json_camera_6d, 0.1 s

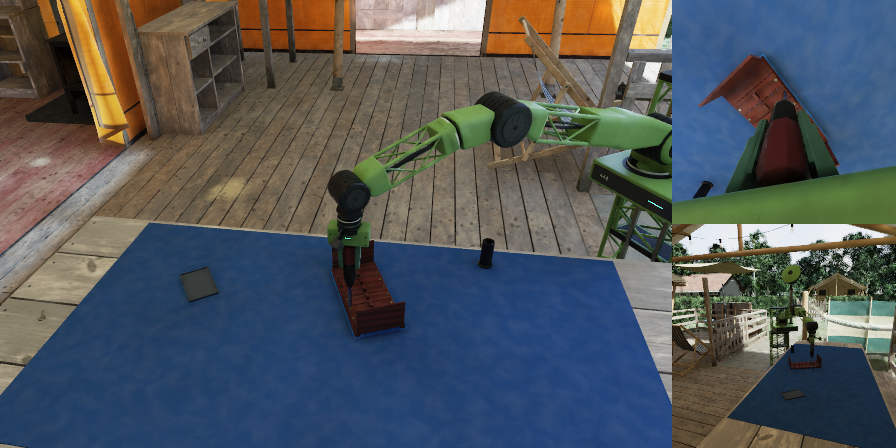R 38 120 1459, 2 84 54, -98 -8 17, 34. Base. Camera 1097, -3 -83 -56
{"arm": {"position": [0.038, 0.120, 1.459], "rotation": [-0.183, 0.530, -0.828, -0.983, -0.080, 0.166], "gripper": 0.034}, "base": [0.000, 0.000, 0.000]}

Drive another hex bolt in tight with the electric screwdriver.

{"arm": {"position": [0.038, 0.124, 1.461], "rotation": [-0.183, 0.530, -0.828, -0.983, -0.080, 0.166], "gripper": 0.001}, "base": [0.000, 0.000, 0.000]}
